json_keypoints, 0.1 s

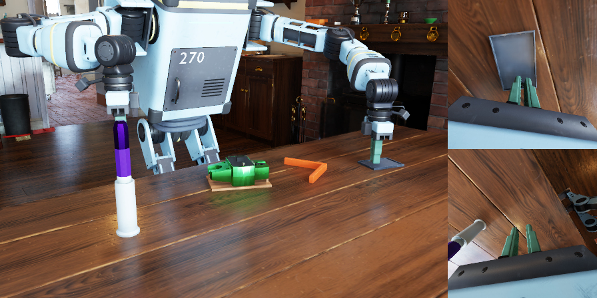R 418 -429 153, 0 0 -100, -90 43 0, 17. L 607 293 26, 0 0 -100, 83 -56 0, 8. Base. Camera 1346 -773 405, -79 54 -28, 57 82 0
{"right": {"points": [417.4, -429.5, 272.9, 434.2, -437.1, 152.9, 401.0, -421.3, 152.9]}, "left": {"points": [606.8, 292.8, 146.3, 619.0, 285.3, 26.3, 595.6, 300.9, 26.2]}, "base": [0.0, 0.0, 0.000]}

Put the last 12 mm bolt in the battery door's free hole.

{"right": {"points": [417.2, -429.5, 273.1, 434.0, -437.1, 153.1, 400.7, -421.3, 153.1]}, "left": {"points": [600.7, 279.6, 166.4, 610.4, 276.8, 46.4, 592.6, 286.4, 46.4]}, "base": [0.0, -0.2, 0.000]}
